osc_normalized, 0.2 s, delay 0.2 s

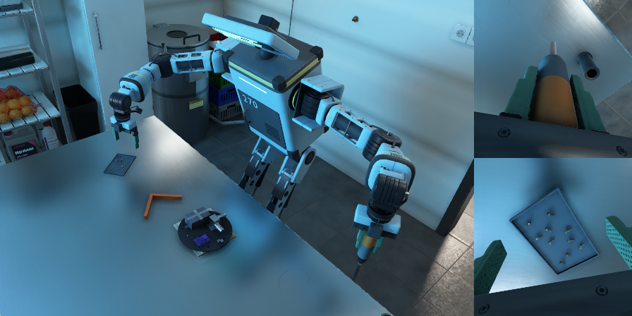R 562 -373 104, 0 0 -100, -34 94 0, 110. L 366 743 299, 0 0 -100, -49 87 0, 34. Base. Camera 1127 1029 1113, -53 -60 -60, -77 64 5

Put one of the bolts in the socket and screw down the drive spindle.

[0.004, 0.002, -0.035, 0.000, 0.000, 0.127, -1.00, 0.000, 0.000, 0.000, 0.000, 0.000, 0.000, 1.00, 0.000, 0.000, 0.000]
